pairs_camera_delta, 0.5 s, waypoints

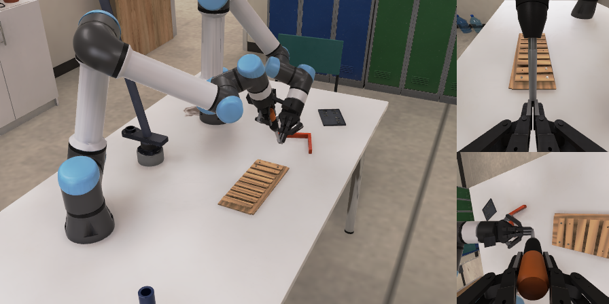R 143 -124 1718, 28 48 83, -38 85 -36, 33. L 202 -56 1881, -36 91 -22, -88 -24 41, 2. Camera 1013, -2 -85 -52

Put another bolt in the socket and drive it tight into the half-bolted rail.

R: position x=+0 y=+1 z=+2 rotation rx=+0.3 ry=+0.1 rz=-0.1 grip=-18 | L: position x=+2 y=+2 z=+3 rotation rx=-0.4 ry=-0.1 rz=+0.0 grip=-2
